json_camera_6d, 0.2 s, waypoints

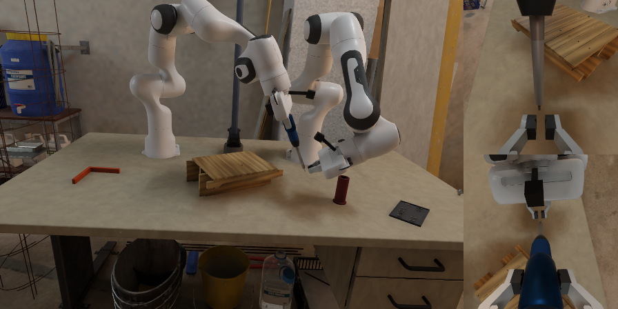R 187 -104 988, 36 90 25, -25 35 -90, 37. L 273 48 1026, -86 40 31, 19 -32 93, 9. Camera 515, 5 -94 -33
{"right": {"position": [0.187, -0.104, 0.988], "rotation": [0.900, -0.262, -0.349, -0.250, 0.346, -0.904], "gripper": 0.037}, "left": {"position": [0.273, 0.048, 1.026], "rotation": [-0.467, -0.861, -0.200, 0.188, -0.318, 0.929], "gripper": 0.009}}

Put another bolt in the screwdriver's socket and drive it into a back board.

{"right": {"position": [0.178, -0.117, 0.985], "rotation": [0.899, -0.264, -0.349, -0.250, 0.345, -0.905], "gripper": 0.027}, "left": {"position": [0.298, 0.043, 1.019], "rotation": [-0.477, -0.871, -0.118, 0.324, -0.299, 0.898], "gripper": 0.010}}
